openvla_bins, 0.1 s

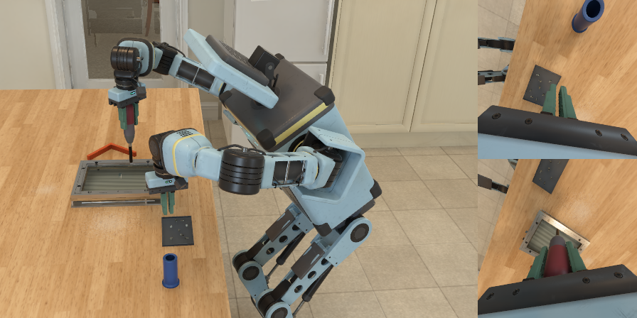R -340 -112 1720, -4 88 48, -61 36 -70, 35. L -204 145 1595, -3 88 48, -94 14 -31, 7. Base. Camera 1043, 4 -88 -48

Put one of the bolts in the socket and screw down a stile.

128 128 128 128 128 128 57 128 132 144 128 128 128 20 128 128 128
